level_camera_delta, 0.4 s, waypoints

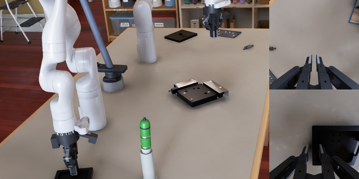R -301 820 1131, 0 100 -5, -1 -5 -100, 26. L 303 679 1897, 0 100 0, -83 0 -56, 11. Camera 851, -5 44 90, 99 12 0

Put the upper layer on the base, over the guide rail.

R500500500500500500474 L500500500499502501500
